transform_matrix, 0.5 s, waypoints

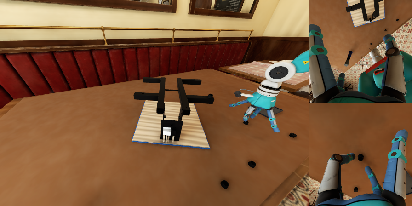R 304 -582 799, 0 0 -100, 0 -100 0, 37, tips 0 -25 124, 92 0 112, 0 25 124, -92 0 112. L 349 -63 1249, 0 0 -100, 0 -100 0, 126, tips 0 73 123, 96 0 108, 0 -73 123, -96 0 108. Base. Head -24 34. Camera 157 -36 1121, 76 -34 -56, -41 -91 0
right matrix: 1.000 0.002 -0.001 0.304 0.002 -1.000 0.004 -0.582 -0.001 -0.004 -1.000 0.799; gripper: 0.037; thumb: 0.000 -0.025 0.124; index: 0.092 0.000 0.112; middle: 0.000 0.025 0.124; ring: -0.092 0.000 0.112
left matrix: 1.000 -0.001 -0.001 0.349 -0.001 -1.000 0.000 -0.063 -0.001 0.000 -1.000 1.249; gripper: 0.126; thumb: 0.000 0.073 0.123; index: 0.096 0.000 0.108; middle: 0.000 -0.073 0.123; ring: -0.096 0.000 0.108
base: 0.000 0.000 0.000
head: -0.420 0.594

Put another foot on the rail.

right matrix: 1.000 0.002 -0.001 0.304 0.002 -1.000 0.002 -0.584 -0.001 -0.002 -1.000 0.773; index: 0.096 0.000 0.108; middle: 0.000 0.025 0.123; ring: -0.096 0.000 0.108
left index: 0.096 0.000 0.109; ring: -0.096 0.000 0.109
